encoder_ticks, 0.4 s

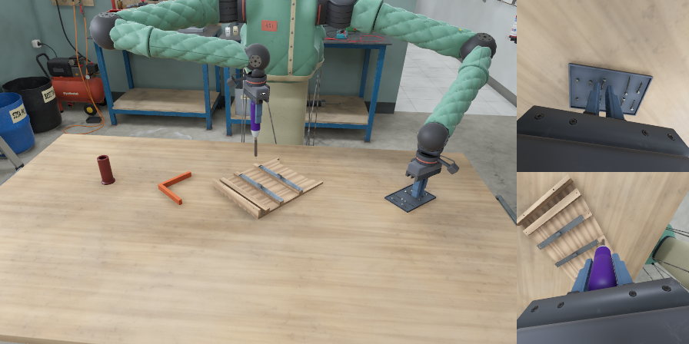R joints 88 39 -98 129 -98 84 -29, 558 -55 213, 1 -2 -100, -87 -50 0, 34. L joints 63 69 -85 101 76 -72 -111, 696 504 28, 0 0 -100, 58 -82 0, 11. Torso joints 716. Base. Camera 1798 81 760, -85 -9 -53, -10 99 0
3053,2486,929,3512,938,3007,1714,34,2763,2834,1082,3198,2908,1233,787,11,716,0,0,2048

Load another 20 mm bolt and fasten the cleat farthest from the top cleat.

3049,2486,926,3511,932,3005,1714,0,2763,2834,1082,3197,2908,1233,787,11,717,0,0,2048
